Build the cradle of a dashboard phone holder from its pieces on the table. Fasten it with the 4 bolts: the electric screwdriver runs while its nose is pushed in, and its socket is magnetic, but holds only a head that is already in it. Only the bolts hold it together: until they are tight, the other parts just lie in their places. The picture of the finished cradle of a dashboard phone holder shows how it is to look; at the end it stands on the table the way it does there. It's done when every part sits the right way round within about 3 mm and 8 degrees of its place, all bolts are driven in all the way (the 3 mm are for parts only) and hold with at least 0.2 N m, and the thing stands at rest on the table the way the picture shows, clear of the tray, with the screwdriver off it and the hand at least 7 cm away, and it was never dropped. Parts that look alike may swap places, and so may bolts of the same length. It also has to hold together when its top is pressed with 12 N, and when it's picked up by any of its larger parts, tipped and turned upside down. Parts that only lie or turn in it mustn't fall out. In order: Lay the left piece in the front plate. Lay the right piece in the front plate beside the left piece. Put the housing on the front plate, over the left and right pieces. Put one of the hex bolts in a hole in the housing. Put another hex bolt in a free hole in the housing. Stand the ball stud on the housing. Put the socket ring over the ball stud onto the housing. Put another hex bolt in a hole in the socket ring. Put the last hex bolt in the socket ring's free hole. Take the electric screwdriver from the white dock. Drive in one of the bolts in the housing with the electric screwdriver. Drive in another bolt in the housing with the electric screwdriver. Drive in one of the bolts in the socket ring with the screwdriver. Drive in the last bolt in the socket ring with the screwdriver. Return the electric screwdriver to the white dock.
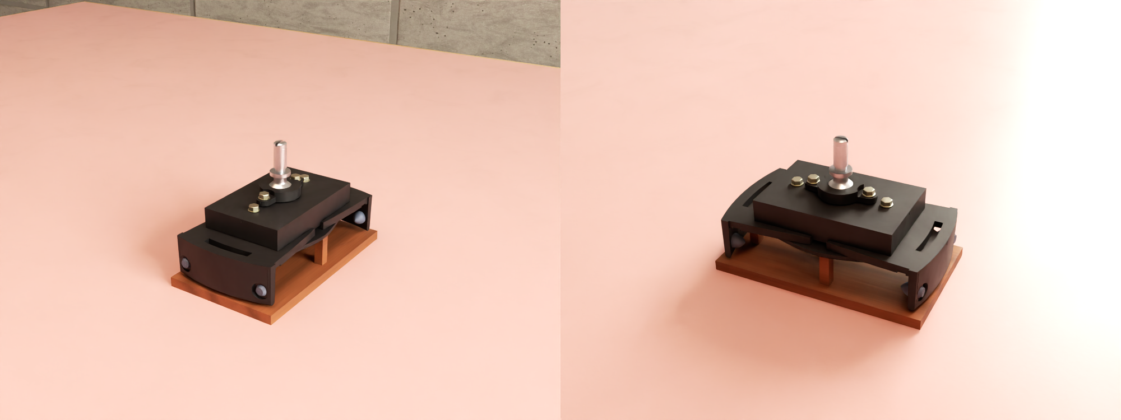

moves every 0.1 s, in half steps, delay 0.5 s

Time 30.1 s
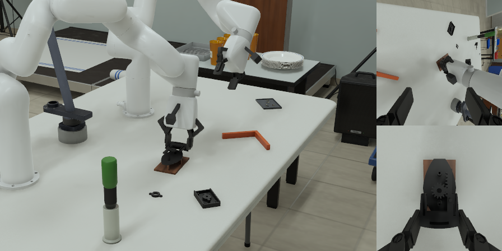C523 R491689662491597476406500535065e410576644 L528646697467571438445432451089e469573801

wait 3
R500504500
R500508500
R500512500
R500512500
R500512500
R498512499
R497512497
R498512496
R500510497
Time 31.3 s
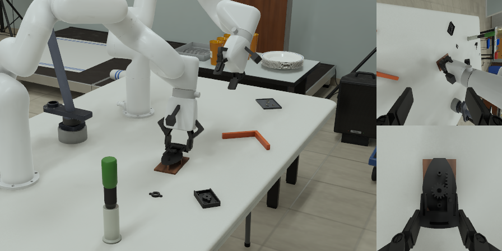C523 R491691662491597477406500535065e411577645 L528646697467571438445432451089e469573801

R498510499
R500506500
R500500500
hold
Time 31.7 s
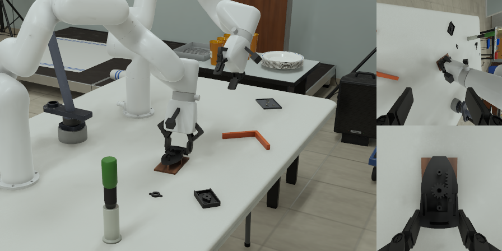C523 R490693662491597477406500535065e411577645 L528646697467571438445432451089e469573801

hold
hold
hold
hold
hold
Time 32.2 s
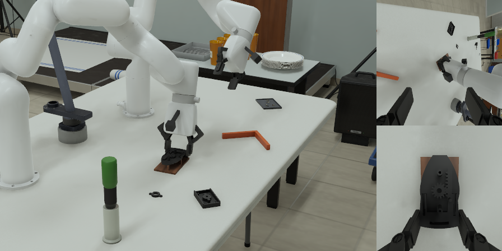C523 R490694661491597477406500535065e412578645 L528646697467571438445432451089e469573801

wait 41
R500500500500500500514
R500500500500500500513
hold
hold
hold
hold
hold
R500490500
R499474502500500500510
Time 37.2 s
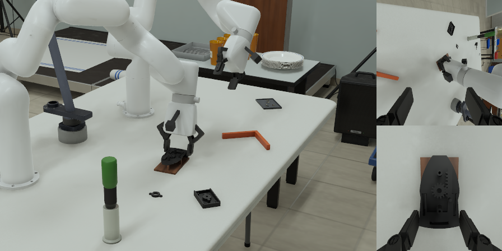C523 R490694661491597477406500535078e412578645 L528646697467571438445432451089e469573801

R497454497
R492440491501504498500
R476450467500510497500
R454474440501516496500
R435498416501520496500
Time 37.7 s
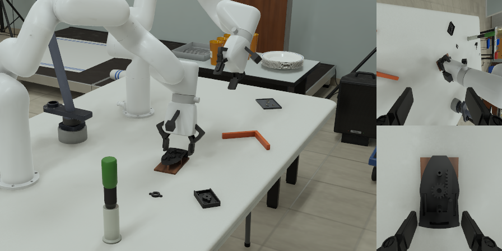C523 R490693661491597477406500535078e411577645 L528646697467571438445432451089e469573801

R434500408502522494500
R435500409504522495500
R430502407504524495500
R434500408502524494500
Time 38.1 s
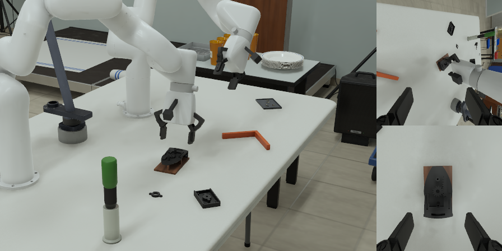C523 R487683657492597477408502539088e403570639 L528646697467571438445432451089e469573801

R435498409502524494500
R434500411503522497500
R431500408503522497500
R431500411503522497500
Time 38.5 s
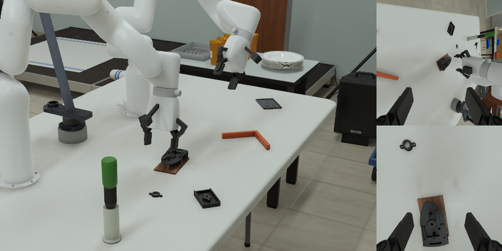C523 R474683639492598481415504553088e392563627 L528646697467571438445432451089e469573801

R433500412502524494500
R435500409502524494500e424506460
R435502409503522497500
R438500406503524497500
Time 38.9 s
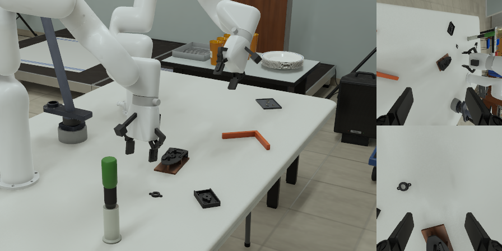C523 R460683620493598484425506566088e378560615 L528646697467571438445432451089e469573801

R438500412501524498500
R435500409503524497500e437516497
R433502412503522497500
R431502408503524497500
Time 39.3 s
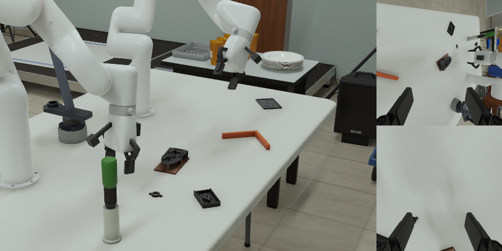C523 R447683601495599487438507578088e363561607 L528646697467571438445432451089e469573801

R436502405501524498500e470508514
R442500401501524498500
R446502397501524498500
R453502395501524498500e529490496
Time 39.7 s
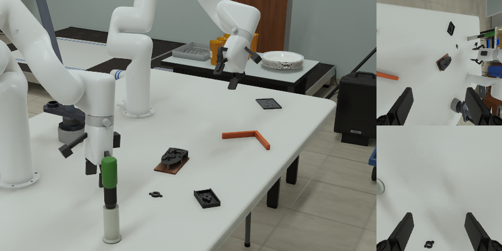C523 R434683583495599491451506587088e350564607 L528646697467571438445432451089e469573801

R458500391501524498500
R464498391503522497500
R469498391504522498500e575488477
R472500403503520500500
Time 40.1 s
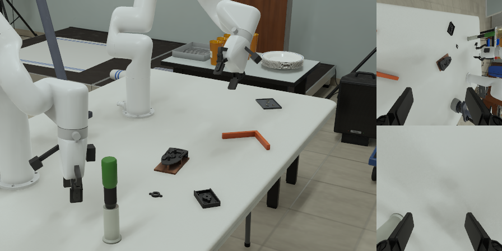C523 R423684566496600493465505593088e346565608 L528646697467571438445432451089e469573802

R478494411500518500500e575494479
R479496419500516497500e507510454
R479498419500518497500
R472508424503518500500
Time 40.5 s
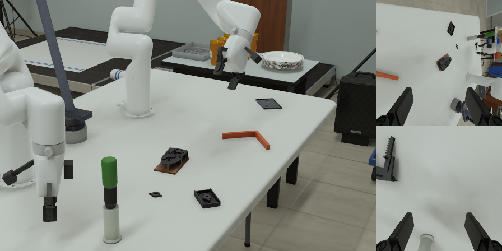C523 R413684541497600497483503598088e358563605 L528646697467571438445432451089e469573801

R482504435502514501500 L500500500
R482502456502510501500
R492500478
R498500490500502500500 L500500500
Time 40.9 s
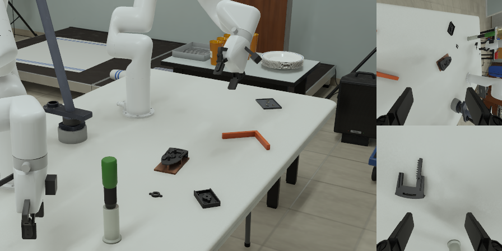C523 R408683523498600499495501600088e363564596 L527646697467571438445432451089e469573801

R498502499
hold
hold
hold
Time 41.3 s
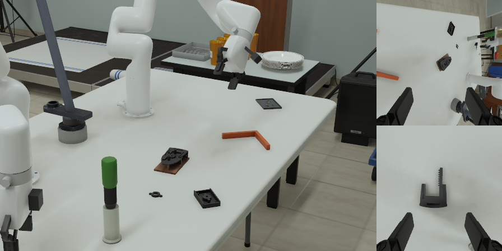C523 R405683511497600500504500600088e358568587 L528646697467571438445432451089e469573801

hold
hold
hold
hold
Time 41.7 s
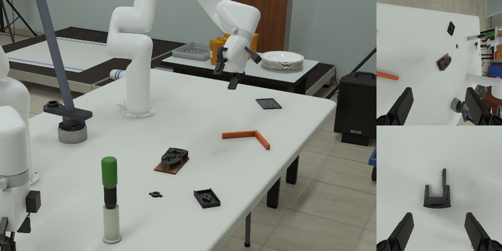C523 R404684510497600501505500600088e358568587 L528646697467571438445432451089e469573801

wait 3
R500502500500500500492
R500512497
R501524496498502499500
R501538493
R501544493
R500544497500502500500
R500534497
R500524500
